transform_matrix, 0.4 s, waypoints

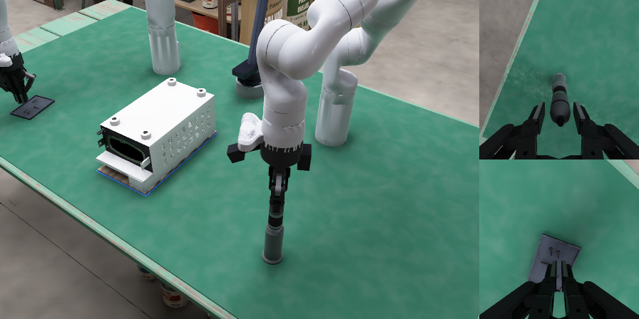R 521 -491 59, 0 0 -100, 56 -83 0, 7. L 525 433 194, 0 0 -100, -86 -50 1, 44. Camera 1078 749 826, -61 -45 -65, -60 80 1
right matrix: 0.829 0.560 -0.003 0.521 0.560 -0.829 0.003 -0.491 -0.001 -0.005 -1.000 0.059; gripper: 0.007
left matrix: 0.503 -0.864 -0.005 0.525 -0.864 -0.503 -0.003 0.433 0.001 0.006 -1.000 0.194; gripper: 0.044

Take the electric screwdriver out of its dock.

right matrix: 0.831 0.556 -0.002 0.521 0.556 -0.831 0.001 -0.491 -0.001 -0.002 -1.000 0.059; gripper: 0.008
left matrix: 0.503 -0.864 -0.004 0.524 -0.864 -0.503 0.002 0.432 -0.004 0.003 -1.000 0.174
